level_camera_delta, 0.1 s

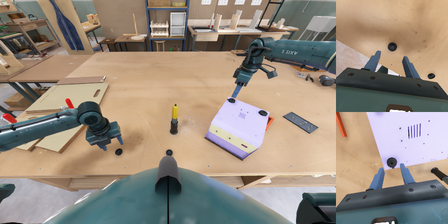R 346 341 465, 0 100 0, -61 0 -79, 44. L -249 469 246, 0 100 0, 91 0 41, 61. Base. Head 0 46. Camera 558, 0 72 69, 100 0 0

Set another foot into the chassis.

R500500500500500500500 L502521494500488500497 B500500500 E500499
